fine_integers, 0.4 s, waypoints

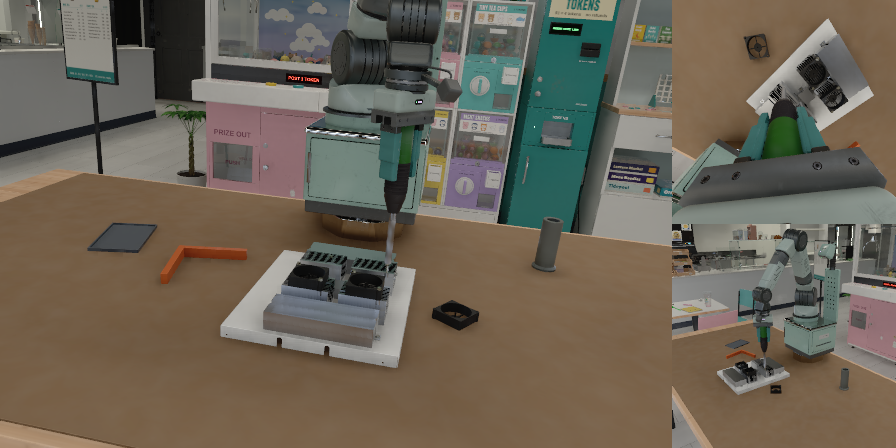R 377 94 234, 0 0 -100, 84 -55 0, 37. Camera 1210 152 428, -93 -17 -33, -20 98 7
37696,9437,23416,-27585,-14960,-23,3680

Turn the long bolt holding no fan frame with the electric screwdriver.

37568,9382,23417,-27558,-14948,9,0
